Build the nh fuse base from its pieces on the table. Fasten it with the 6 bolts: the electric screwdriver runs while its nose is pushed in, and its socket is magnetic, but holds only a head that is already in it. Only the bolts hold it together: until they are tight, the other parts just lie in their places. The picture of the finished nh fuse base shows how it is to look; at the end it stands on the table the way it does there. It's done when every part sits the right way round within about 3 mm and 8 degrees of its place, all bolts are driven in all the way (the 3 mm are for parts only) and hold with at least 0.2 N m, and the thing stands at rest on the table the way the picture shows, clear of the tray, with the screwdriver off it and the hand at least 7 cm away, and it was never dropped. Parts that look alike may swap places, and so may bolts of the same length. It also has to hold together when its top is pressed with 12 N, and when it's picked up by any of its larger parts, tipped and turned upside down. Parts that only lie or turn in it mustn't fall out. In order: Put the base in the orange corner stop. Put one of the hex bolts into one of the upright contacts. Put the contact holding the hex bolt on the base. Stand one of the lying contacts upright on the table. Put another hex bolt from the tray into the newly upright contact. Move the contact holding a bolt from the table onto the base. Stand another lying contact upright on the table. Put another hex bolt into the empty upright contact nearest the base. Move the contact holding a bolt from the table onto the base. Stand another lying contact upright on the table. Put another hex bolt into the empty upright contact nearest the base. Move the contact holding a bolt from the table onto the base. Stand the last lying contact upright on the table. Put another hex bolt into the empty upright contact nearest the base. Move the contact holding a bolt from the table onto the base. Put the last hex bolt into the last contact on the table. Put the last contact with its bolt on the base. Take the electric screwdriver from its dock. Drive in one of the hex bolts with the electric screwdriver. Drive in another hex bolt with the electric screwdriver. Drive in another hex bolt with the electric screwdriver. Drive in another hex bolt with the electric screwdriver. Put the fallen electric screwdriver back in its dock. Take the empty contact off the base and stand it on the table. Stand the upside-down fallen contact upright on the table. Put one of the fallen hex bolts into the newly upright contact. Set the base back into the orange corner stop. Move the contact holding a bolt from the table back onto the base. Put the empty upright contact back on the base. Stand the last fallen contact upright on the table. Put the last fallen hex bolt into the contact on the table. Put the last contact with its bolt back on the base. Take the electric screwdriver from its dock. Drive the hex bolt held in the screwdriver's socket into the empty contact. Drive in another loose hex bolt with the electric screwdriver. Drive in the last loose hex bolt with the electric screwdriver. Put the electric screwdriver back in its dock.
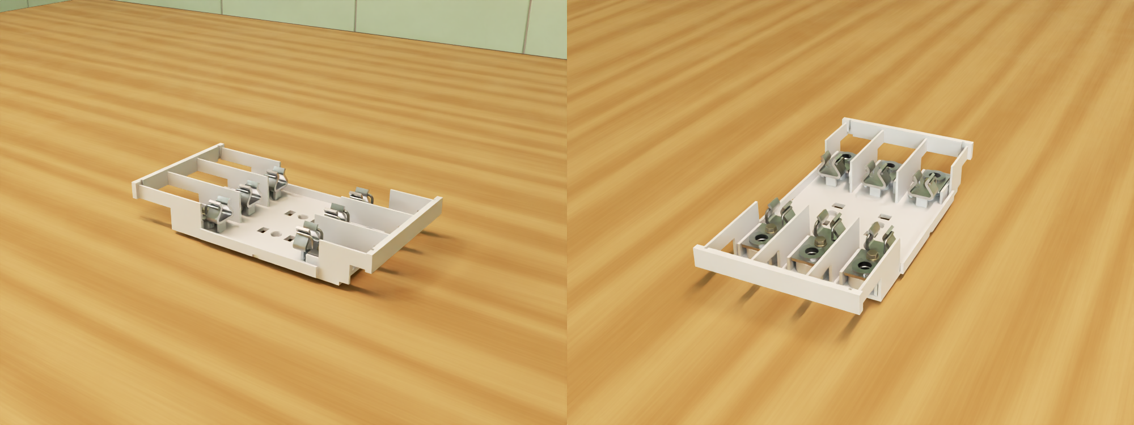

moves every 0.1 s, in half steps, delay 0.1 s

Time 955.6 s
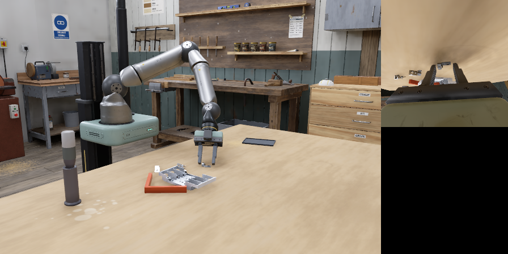C513 R516604559489576436599501484042e498499659

hold
hold
hold
hold
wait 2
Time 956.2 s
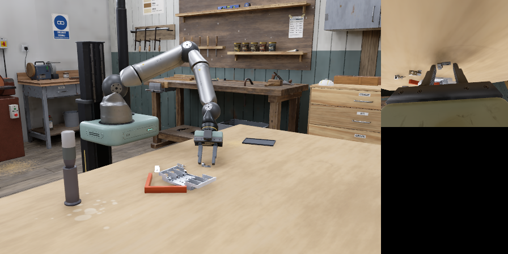C513 R516604559489576436599501484042e498499659

hold
hold
hold
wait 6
R500484500
